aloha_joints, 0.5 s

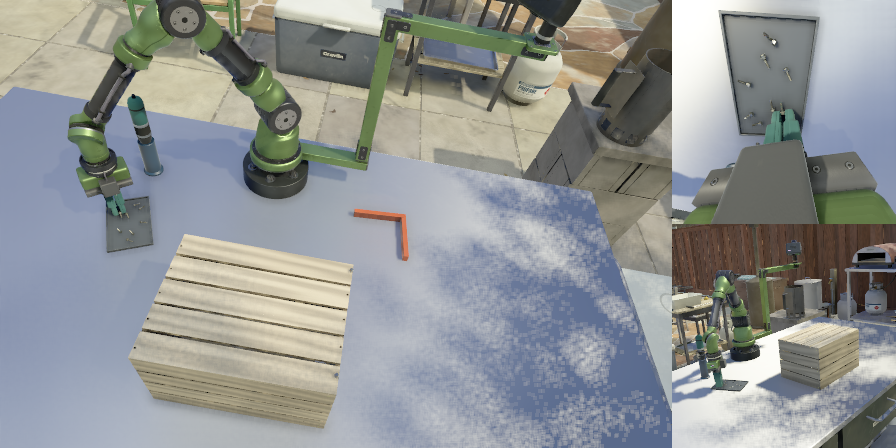R joints 52 31 -8 112 -1 44 -118, 210 -328 19, 3 3 -100, 63 -77 0, 6. Camera 820 168 840, -64 1 -77, -13 98 12
[0.915, 0.542, -0.133, 1.959, -0.012, 0.764, -2.062, 0.06]

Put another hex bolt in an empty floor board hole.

[0.730, 0.410, -0.173, 1.937, -0.200, 0.897, -1.947, 0.00]
